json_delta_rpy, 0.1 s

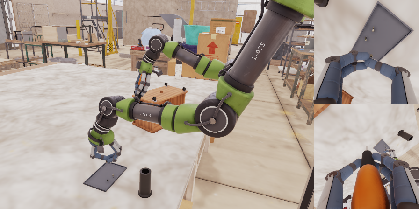R 647 -16 252, -1 46 -89, -82 50 27, 19, tips 0 -18 145, 12 20 146, -12 17 147. L 588 248 57, -9 -21 -97, 79 57 -20, 0, tips 0 4 128, 12 -3 130, -12 -4 130. Base. Camera 69 776 565, 48 -80 -35, -85 -53 4

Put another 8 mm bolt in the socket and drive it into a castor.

{"right": {"position": {"x": -0.4, "y": -0.1, "z": 0.2}, "grip": 0.04}, "left": {"position": {"x": 1.2, "y": -4.8, "z": 20.2}, "rotation": {"roll": -5.9, "pitch": -3.7, "yaw": 4.7}}}
